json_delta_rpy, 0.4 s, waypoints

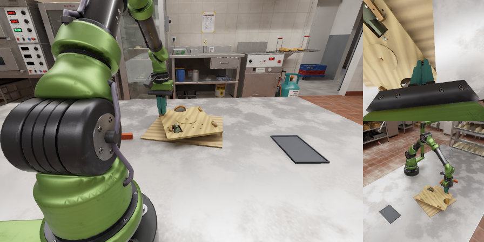R 480 -61 57, 2 0 -100, 20 98 0, 5. Camera -174 -122 314, 90 -2 -43, -3 -100 -1

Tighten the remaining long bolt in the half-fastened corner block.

{"arm": {"position": {"x": -3.9, "y": 1.4, "z": -15.9}, "rotation": {"roll": 0.2, "pitch": 1.0, "yaw": -10.3}, "grip": 0.00}}
